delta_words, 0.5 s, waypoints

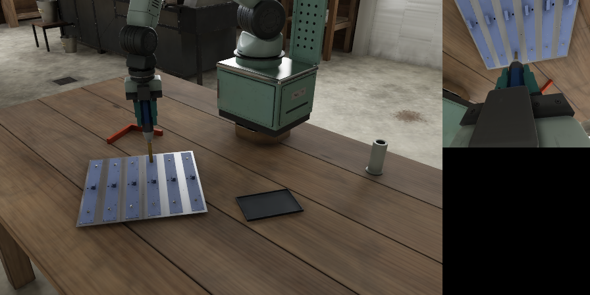R -208 463 997, 1 100 -1, -98 0 -18, 31. Camera 609, 0 48 88, 100 0 0

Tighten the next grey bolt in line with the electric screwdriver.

R down 3 cw 1 close 31
